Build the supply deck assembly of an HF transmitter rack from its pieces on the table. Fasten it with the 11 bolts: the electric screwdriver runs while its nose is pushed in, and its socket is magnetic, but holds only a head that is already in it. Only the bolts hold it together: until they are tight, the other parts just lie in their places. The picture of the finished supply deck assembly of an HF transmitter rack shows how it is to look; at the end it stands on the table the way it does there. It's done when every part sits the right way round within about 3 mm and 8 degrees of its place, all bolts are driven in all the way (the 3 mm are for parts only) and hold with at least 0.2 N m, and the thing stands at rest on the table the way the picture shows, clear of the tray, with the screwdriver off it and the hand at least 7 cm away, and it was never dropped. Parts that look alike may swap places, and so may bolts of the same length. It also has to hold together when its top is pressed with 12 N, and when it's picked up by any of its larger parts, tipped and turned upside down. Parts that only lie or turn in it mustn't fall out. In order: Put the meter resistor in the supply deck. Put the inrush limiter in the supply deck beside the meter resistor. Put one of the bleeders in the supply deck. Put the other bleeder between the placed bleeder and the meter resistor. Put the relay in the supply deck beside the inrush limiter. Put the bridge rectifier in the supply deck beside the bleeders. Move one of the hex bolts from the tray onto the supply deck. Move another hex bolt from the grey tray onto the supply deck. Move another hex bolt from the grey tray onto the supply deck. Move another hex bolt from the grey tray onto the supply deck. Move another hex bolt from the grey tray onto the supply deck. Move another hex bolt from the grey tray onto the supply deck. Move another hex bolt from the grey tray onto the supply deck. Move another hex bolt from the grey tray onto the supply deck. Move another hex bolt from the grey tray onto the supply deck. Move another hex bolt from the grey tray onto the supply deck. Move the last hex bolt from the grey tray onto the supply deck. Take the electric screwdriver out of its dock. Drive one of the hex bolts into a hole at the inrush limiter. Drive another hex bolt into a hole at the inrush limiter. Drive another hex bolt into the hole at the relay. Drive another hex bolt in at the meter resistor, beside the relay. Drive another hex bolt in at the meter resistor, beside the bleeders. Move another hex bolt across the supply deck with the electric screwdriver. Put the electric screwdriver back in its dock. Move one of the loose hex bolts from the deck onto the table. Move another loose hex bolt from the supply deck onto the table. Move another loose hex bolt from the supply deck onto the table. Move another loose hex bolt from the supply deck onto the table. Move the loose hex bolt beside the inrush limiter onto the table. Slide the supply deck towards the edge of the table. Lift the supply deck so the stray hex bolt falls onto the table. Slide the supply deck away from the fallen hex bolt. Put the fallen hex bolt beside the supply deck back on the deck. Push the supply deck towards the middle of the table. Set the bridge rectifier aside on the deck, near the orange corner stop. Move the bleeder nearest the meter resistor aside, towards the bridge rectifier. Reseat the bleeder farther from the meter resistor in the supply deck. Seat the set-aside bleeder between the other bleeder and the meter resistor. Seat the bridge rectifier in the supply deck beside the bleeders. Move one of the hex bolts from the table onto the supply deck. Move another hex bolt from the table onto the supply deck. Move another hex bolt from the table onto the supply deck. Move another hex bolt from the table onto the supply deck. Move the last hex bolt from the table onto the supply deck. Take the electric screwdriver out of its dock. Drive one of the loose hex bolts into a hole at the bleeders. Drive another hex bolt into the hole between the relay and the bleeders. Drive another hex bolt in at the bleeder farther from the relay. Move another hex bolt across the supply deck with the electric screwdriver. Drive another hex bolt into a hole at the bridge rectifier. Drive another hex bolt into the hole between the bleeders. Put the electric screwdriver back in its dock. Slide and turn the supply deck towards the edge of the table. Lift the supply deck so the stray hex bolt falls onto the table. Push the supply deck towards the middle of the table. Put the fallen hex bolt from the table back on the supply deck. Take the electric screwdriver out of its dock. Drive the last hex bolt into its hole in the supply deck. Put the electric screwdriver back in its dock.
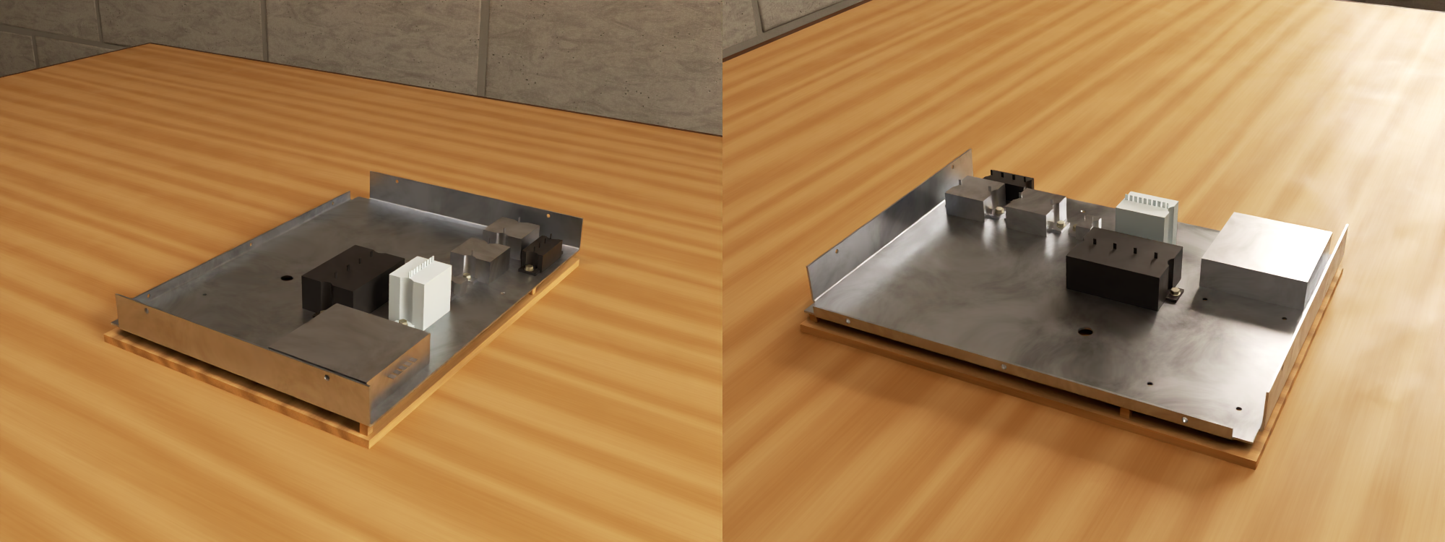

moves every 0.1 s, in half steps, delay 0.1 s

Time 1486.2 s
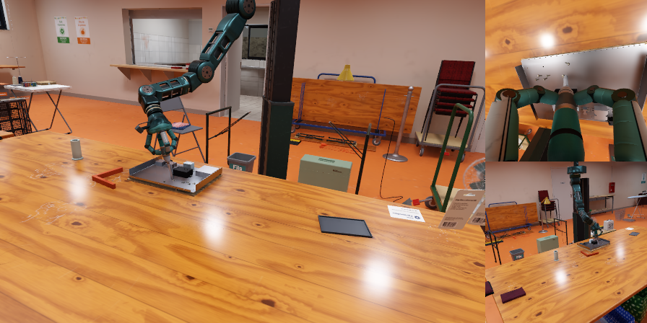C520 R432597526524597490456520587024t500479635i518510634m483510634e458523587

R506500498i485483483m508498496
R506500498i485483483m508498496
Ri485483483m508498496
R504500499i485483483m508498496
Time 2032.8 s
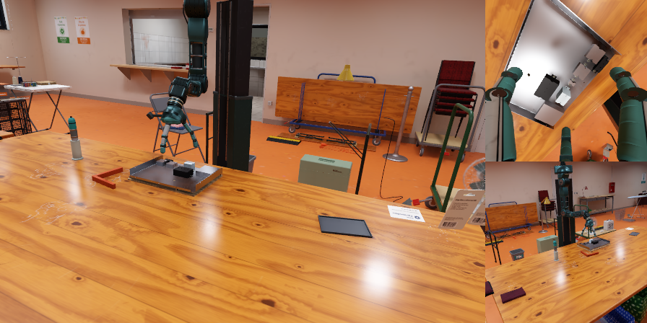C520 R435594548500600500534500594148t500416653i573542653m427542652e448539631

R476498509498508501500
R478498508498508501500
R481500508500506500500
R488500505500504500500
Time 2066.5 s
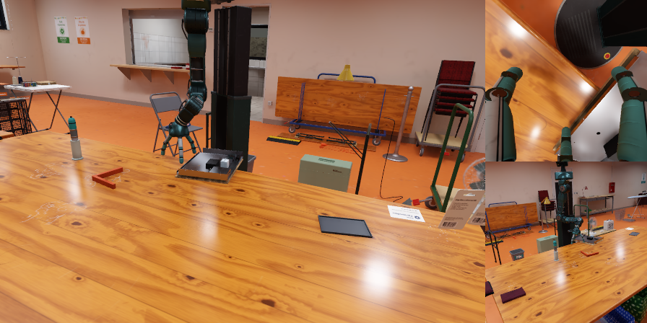C520 R432617587500600500597500477148t500416653i574543652m427542652e446553649

R492470475
R491466471
R492460465500498500500
R491456458500496500500
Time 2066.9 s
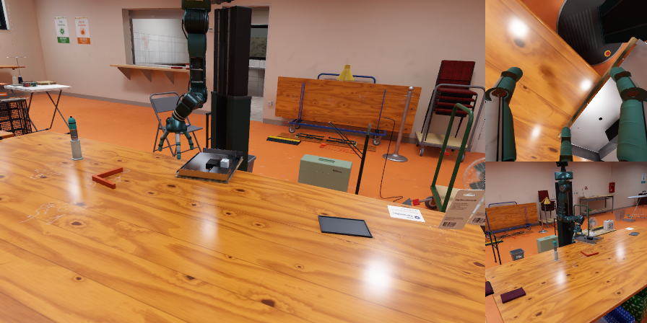C520 R430610581500600501597500477148t500416653i573542653m427542652e447554644

R489456452
R485456447500498500500
R488458451
R493462457
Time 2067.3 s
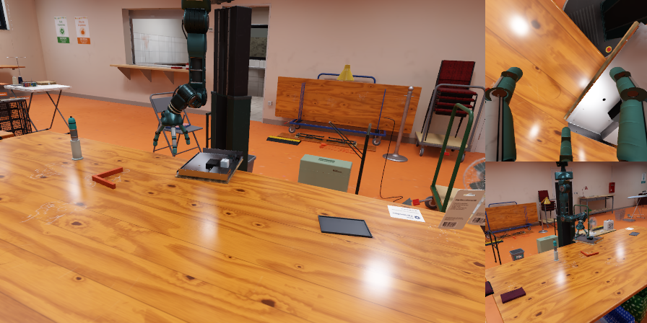C520 R427601571500600500598500479148t500416653i573542653m427542652e447556634

R496470467500502500500
R498480478500504500500
R500490490500504500500
hold
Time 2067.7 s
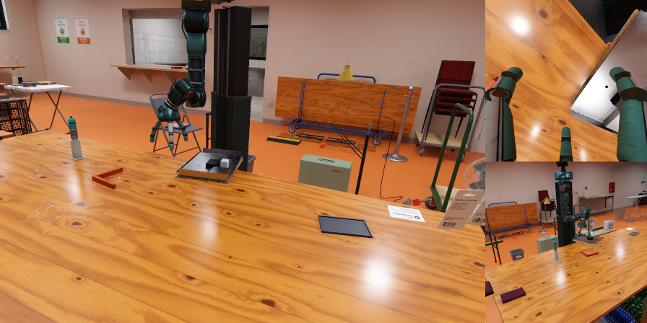C520 R427595565500600500597500477148t500416653i573542653m427542652e447556625

hold
hold
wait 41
R499498496500498500500
R494496489500494500500
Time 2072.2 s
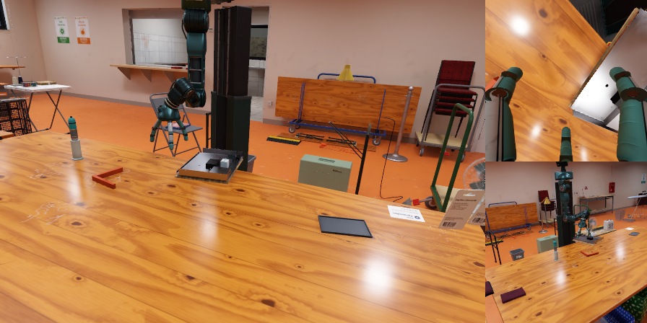C520 R427595565500600500597500477148t500416653i573542653m427542652e447556624

R491494479500492500500
R490492469498490501500
R485488457498490501500
R481484449500494500500
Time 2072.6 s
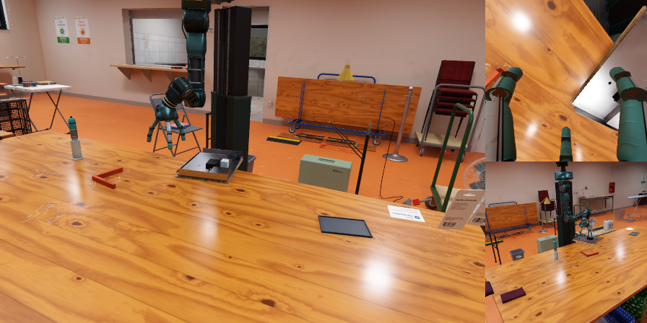C520 R425594560500600500599500483148t500416653i573542653m427542652e447556621

R478480443497498497500
R478478445493504495500m501500500
R479476455488506492500t500506500i495497500m506497500
R480474467481506487500t500512500i490494500m510494500
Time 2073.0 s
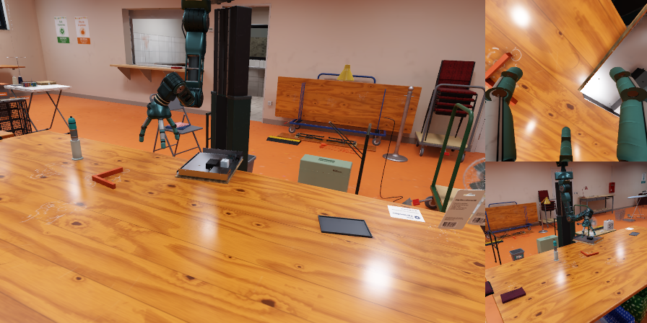C520 R420589548502600497599497483148t500416653i573542653m428542652e445554610

R479472478472502482500t500511500i491495500m510494500
R477470488465496477500t500508499i492495499m504498499
R475470495461492475500t500505500i497498500m504498500
R475470495458490475500t500502500i501500500m501500500
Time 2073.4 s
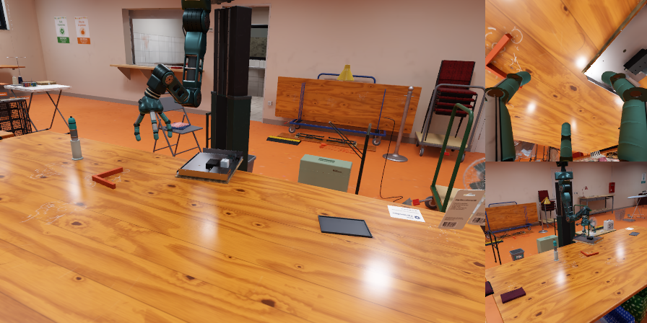C520 R416583543517596477597480486124t500430653i560535653m438536652e442554610

R475470495457488473500t500502501i490494501m513493501
R475468495457488473500t500513502i475486500m525485500
R474468493459490472500t500523500i466480496m533481497
R475468492459490472500t500497499i509505499m490506499
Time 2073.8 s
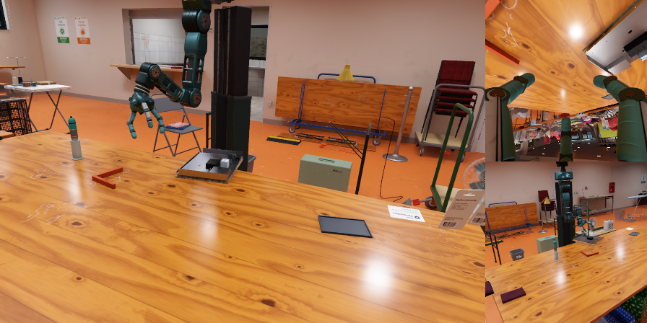C520 R411576542537579451591460503091t500439654i544526653m457525653e440555617

R475470492457488473500
R475472495457488473500
R475474495457490473500t500495499
R475472492459490472500
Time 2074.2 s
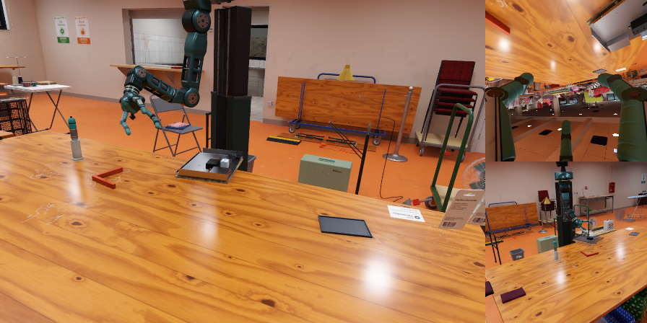C520 R406570540555553435581447525117t500433653i557533653m443533653e438555620

R475470492459490472500
R475472492457488473500
R475472492457490473500
R478472489460490474500
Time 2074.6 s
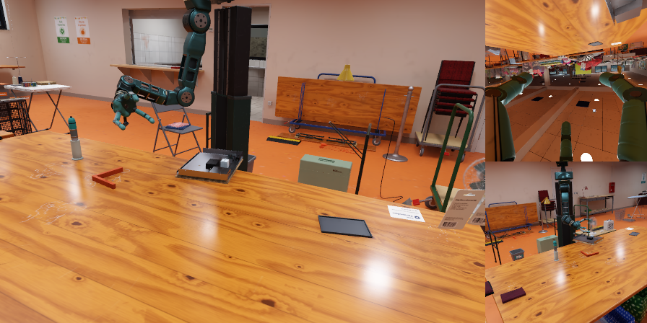C520 R401563538568519429567444549119t500432652i559534653m441534652e432554619

R480474491464490475500
R484478493468492480500
R486484496474494485500
R492490496484496490500
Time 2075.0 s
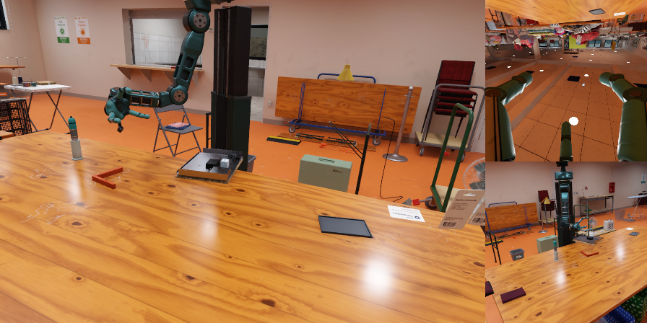C520 R398557536573489433554449567120t500432652i559534653m441534652e425552617

R496494498492498494500
hold
hold
hold
hold
